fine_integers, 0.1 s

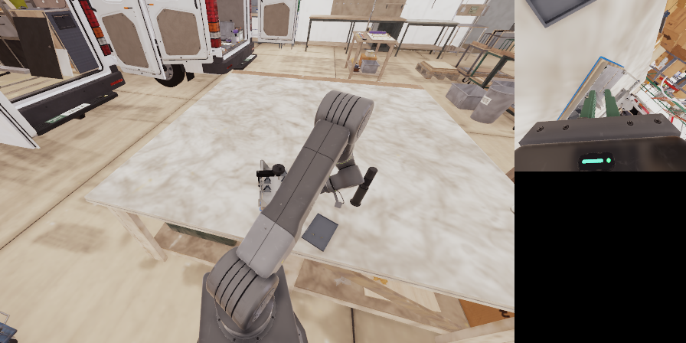R 451 -274 68, 25 74 -62, -54 64 55, 16. Base. Camera -86 -13 735, 73 -10 -68, -13 -99 0
45056,-27430,6842,-5786,24034,10126,1598,0,0,0

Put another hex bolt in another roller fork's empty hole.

43678,-27611,7174,-3150,24977,10752,1598,8,16,0
